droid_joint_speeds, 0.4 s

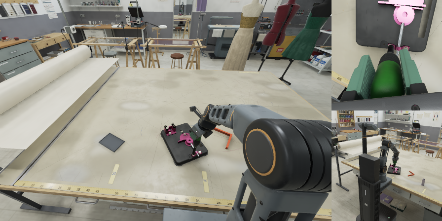R joints -3 10 119 20 38 125, 478 59 972, 24 22 -94, 68 -73 0, 36. Torso joints 465. Base. Camera 25 174 1502, 76 7 -64, 9 -100 0

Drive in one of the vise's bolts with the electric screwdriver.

[0.01, 0.02, 0.00, 0.01, -0.01, -0.02, 0.71, 0.000, 0.000, 0.000, 0.000]
